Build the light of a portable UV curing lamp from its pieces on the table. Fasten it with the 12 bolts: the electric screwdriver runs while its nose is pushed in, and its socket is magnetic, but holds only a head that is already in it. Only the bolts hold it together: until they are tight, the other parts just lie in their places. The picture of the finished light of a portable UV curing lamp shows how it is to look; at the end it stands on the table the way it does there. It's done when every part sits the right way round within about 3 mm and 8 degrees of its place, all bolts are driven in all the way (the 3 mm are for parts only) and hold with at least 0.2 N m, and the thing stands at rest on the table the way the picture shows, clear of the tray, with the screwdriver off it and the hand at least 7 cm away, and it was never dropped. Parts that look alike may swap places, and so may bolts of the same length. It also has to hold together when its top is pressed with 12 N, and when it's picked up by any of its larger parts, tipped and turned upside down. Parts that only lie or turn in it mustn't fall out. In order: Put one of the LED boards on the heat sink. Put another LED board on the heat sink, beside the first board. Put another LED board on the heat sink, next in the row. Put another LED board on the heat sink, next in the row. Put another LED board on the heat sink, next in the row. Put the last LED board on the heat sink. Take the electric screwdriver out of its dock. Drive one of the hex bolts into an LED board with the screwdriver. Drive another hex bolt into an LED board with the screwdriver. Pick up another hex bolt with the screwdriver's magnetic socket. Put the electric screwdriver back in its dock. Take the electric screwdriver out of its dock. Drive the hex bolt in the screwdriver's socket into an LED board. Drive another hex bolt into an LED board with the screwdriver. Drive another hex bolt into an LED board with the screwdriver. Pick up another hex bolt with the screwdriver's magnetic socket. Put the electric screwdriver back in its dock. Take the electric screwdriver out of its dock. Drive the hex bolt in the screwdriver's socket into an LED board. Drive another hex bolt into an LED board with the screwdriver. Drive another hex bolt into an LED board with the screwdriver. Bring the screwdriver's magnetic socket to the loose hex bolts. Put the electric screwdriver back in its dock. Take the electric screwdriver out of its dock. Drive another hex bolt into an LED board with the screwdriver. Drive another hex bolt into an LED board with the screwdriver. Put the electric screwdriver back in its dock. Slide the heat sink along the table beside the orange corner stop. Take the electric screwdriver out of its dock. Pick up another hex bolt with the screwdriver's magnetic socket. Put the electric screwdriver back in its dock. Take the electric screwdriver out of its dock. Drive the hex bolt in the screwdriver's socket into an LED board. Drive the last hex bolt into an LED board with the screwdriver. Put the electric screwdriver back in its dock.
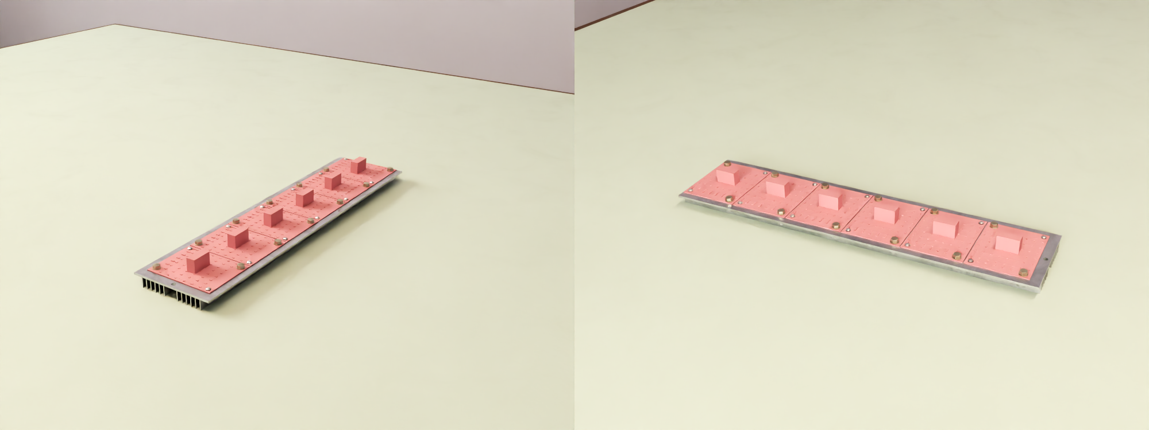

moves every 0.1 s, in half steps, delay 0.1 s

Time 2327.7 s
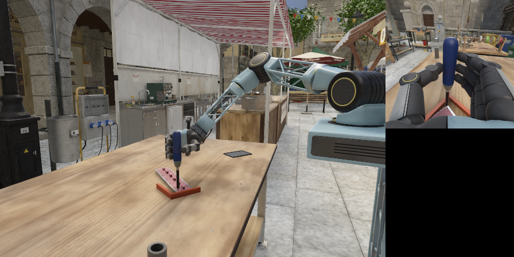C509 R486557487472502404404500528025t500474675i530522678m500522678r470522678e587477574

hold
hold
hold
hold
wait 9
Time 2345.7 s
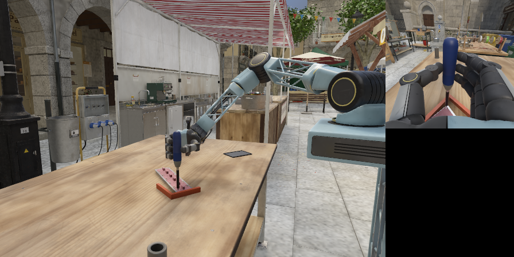C509 R486557487472502404404500528025t500474676i530522678m500522678r470522678e587477574

hold
hold
hold
Rt500526489
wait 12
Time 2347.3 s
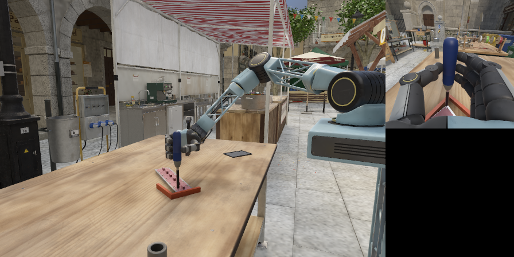C509 R486557487472502404404500528025t500474675i530522678m500522678r470522678e587477574

hold
hold
hold
hold
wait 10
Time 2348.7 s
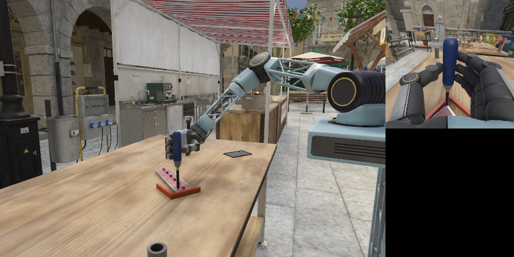C509 R486557487472502404404500528025t500474675i530522678m500522678r470522678e587477574

hold
hold
hold
hold
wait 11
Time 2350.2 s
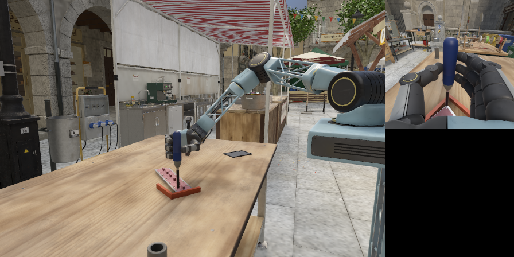C509 R486557487472502404404500528025t500474675i530522678m500522678r470522678e587477574

hold
hold
hold
hold
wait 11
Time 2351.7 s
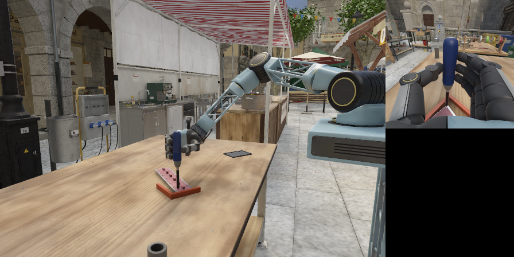C509 R486557487472502404404500528025t500474675i530522678m500522678r470522678e587477574

hold
hold
hold
hold
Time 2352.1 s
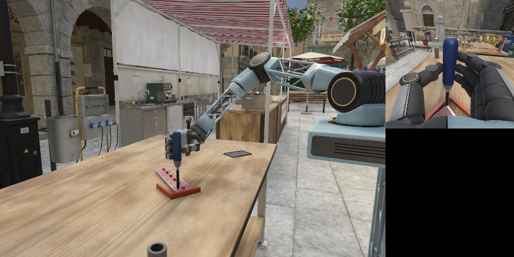C509 R486557487472502404404500528025t500474675i530522678m500522678r470522678e587477574

hold
hold
Ri500487496
hold
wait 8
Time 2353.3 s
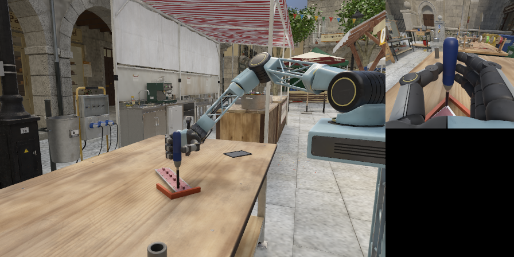C509 R486557487472502404404500528025t500474675i530522678m500522678r470522678e587477574

hold
hold
hold
hold
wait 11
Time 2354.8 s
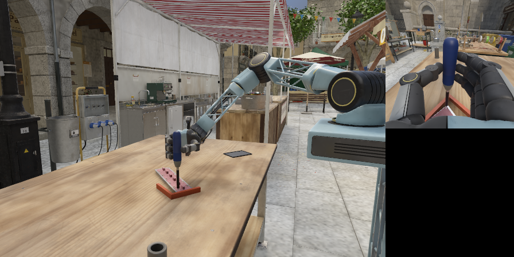C509 R486557487472502404404500528025t500474675i530522678m500522678r470522678e587477574

Ri500486495
hold
hold
hold
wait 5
